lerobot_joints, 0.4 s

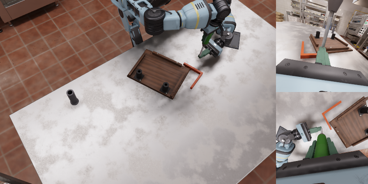R joints 129 11 -90 83 -77 94 -109, 503 -7 1001, -6 -1 -100, 1 -100 0, 33. L joints 64 30 -54 86 -48 47 -89, 503 2 841, 1 -100 -7, -100 -1 0, 0. Torso joints 391. Base. Camera 998 -805 1961, -39 28 -88, 57 82 1
{"right_j1.pos": 129.2, "right_j2.pos": 11.4, "right_j3.pos": -90.3, "right_j4.pos": 83.3, "right_j5.pos": -76.5, "right_j6.pos": 94.4, "right_j7.pos": -108.6, "right_grip.pos": 30, "left_j1.pos": 64.0, "left_j2.pos": 30.0, "left_j3.pos": -54.4, "left_j4.pos": 85.8, "left_j5.pos": -48.4, "left_j6.pos": 47.4, "left_j7.pos": -89.0, "left_grip.pos": 0, "t1.pos": 391.4, "forward.pos": 0.0, "left.pos": 0.0, "turn_left.pos": 0.0}

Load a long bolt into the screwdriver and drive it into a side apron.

{"right_j1.pos": 128.9, "right_j2.pos": 11.5, "right_j3.pos": -90.5, "right_j4.pos": 83.6, "right_j5.pos": -76.9, "right_j6.pos": 94.0, "right_j7.pos": -108.5, "right_grip.pos": 0, "left_j1.pos": 63.9, "left_j2.pos": 29.9, "left_j3.pos": -54.1, "left_j4.pos": 86.0, "left_j5.pos": -48.0, "left_j6.pos": 47.4, "left_j7.pos": -89.1, "left_grip.pos": 0, "t1.pos": 391.4, "forward.pos": 0.0, "left.pos": -0.1, "turn_left.pos": 0.0}
